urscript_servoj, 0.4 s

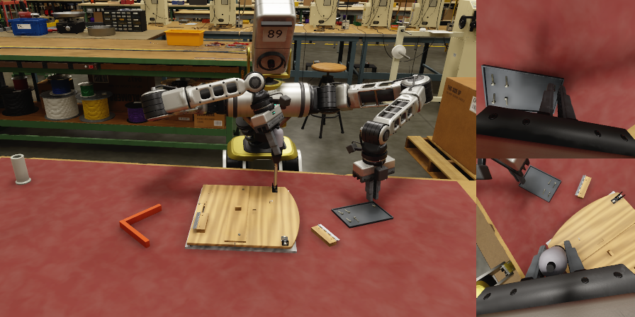R joints 102 29 -75 120 -84 81 -145, 350 11 171, 21 37 -90, 87 -50 -1, 33. L joints 119 57 -124 111 -82 83 66, 406 292 37, -4 13 -99, -30 94 13, 9. Torso joints 240. Base. Camera 1408 -137 628, -91 2 -42, 2 100 0
servoj([1.7814, 0.4990, -1.3147, 2.1004, -1.4733, 1.4092, -2.5310]) # right
rq_move(179) # right
servoj([2.0724, 0.9870, -2.1616, 1.9287, -1.4255, 1.4500, 1.1521]) # left
rq_move(234) # left
set_torso([0.240])
set_base([0.000, 0.000, 0.0000])

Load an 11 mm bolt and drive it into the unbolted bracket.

servoj([1.7734, 0.5009, -1.3208, 2.1067, -1.4846, 1.4036, -2.5285]) # right
rq_move(201) # right
servoj([2.0728, 0.9876, -2.1616, 1.9287, -1.4248, 1.4501, 1.1504]) # left
rq_move(233) # left
